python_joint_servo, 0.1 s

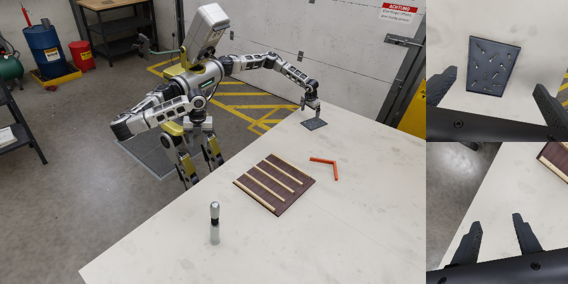R joints 102 72 -76 123 -72 108 -76, 328 -291 308, 0 0 -100, 76 65 0, 44. L joints 83 70 -100 71 -101 69 -105, 462 561 91, 8 24 -97, -94 34 1, 110. Torso joints 399. Base. Camera 929 -897 1011, -51 59 -63, 76 65 0
right.servo_j([1.779, 1.263, -1.334, 2.154, -1.262, 1.892, -1.324])
right.gripper.move(0.044)
left.servo_j([1.449, 1.216, -1.751, 1.231, -1.759, 1.207, -1.831])
left.gripper.move(0.110)
torso.move(0.399)
base.move(0.000, 0.000, 0.000)

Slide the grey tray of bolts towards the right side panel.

right.servo_j([1.779, 1.263, -1.334, 2.153, -1.262, 1.893, -1.324])
left.servo_j([1.372, 1.124, -1.747, 1.019, -1.705, 1.114, -1.939])
